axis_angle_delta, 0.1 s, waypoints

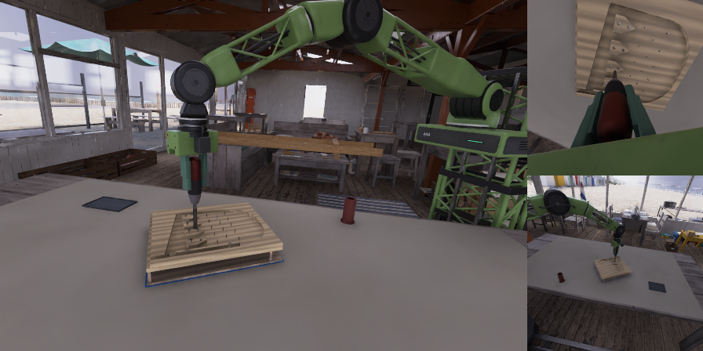R 1128 216 173, 0 1 -100, -83 -56 0, 32. Base. Camera 1117 842 379, -24 -93 -26, -97 24 5

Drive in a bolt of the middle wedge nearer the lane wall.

position: 0.1 -0.1 0.1; rotation: 0.09 -0.48 0.87 0.8; gripper: 0.0
base: 0.0 0.0 0.0
